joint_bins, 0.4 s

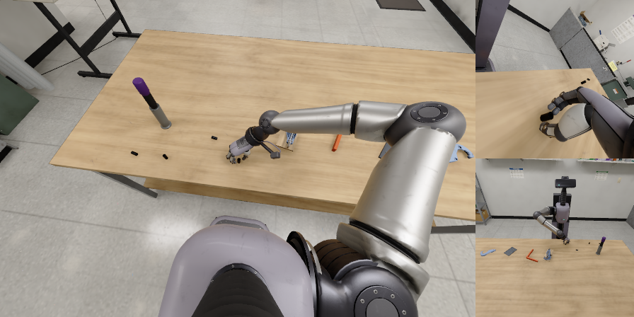R joints 107 30 54 109 -44 -36 -67, 372 39 22, 0 0 -100, -37 93 0, 24, tips 12 21 104, 19 58 105, 5 58 105, -9 34 56. Torso joints 677. Base. Head 8 64. Camera 112 7 568, 43 6 -90, 14 -99 0

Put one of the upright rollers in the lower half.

128 128 128 129 128 128 128 43 128 133 128 128 125 128 128 123 128 128 128 128 128 128 128 128 128 128
